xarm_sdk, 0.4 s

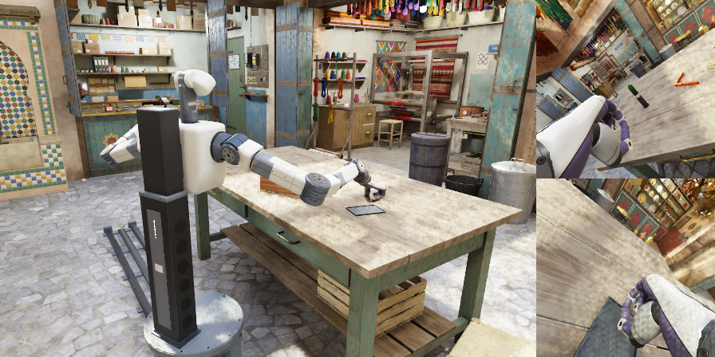R 558 -630 27, 10 -8 -99, 80 -58 13, 0, tips 17 39 106, 19 52 108, 6 43 70, -10 41 62, -21 39 57. L 480 461 252, 42 -7 -91, -89 16 -42, 0, tips 17 -41 106, 20 -50 107, 7 -44 64, -11 -43 57, -21 -41 52. Base. Camera -1023 -1104 609, 80 53 -28, 56 -83 -1
right.set_servo_cartesian([558.4, -630.1, 27.5, 172.5, 0.2, 53.8])
right.set_gripper_position(0)
right.move_thumb(17.5, 39.1, 105.8)
right.move_index(19.0, 52.0, 108.2)
right.move_middle(6.2, 43.3, 70.0)
right.move_ring(-9.6, 41.1, 62.3)
right.move_little(-21.4, 39.5, 56.8)
left.set_servo_cartesian([479.9, 461.1, 252.0, -155.0, 0.2, -100.0])
left.set_gripper_position(0)
left.move_thumb(17.2, -41.4, 105.6)
left.move_index(19.9, -49.8, 106.9)
left.move_middle(6.7, -44.4, 64.4)
left.move_ring(-10.6, -42.7, 56.9)
left.move_little(-21.1, -41.2, 52.4)
base.move(0.0, 0.0, 0.0)

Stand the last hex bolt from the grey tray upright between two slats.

right.set_servo_cartesian([558.5, -630.1, 41.7, 172.6, 0.2, 53.9])
right.set_gripper_position(4)
right.move_thumb(17.5, 40.5, 105.2)
right.move_index(19.2, 50.8, 107.0)
right.move_middle(6.1, 43.3, 70.3)
right.move_ring(-9.6, 41.2, 62.3)
right.move_little(-21.3, 39.5, 56.7)
left.set_servo_cartesian([479.7, 461.3, 252.0, -155.0, 0.2, -100.0])
left.move_thumb(18.4, -44.1, 104.0)
left.move_index(19.9, -47.3, 105.0)
left.move_middle(6.6, -44.4, 64.8)
left.move_ring(-10.2, -42.3, 57.2)
left.move_little(-20.6, -40.3, 53.2)
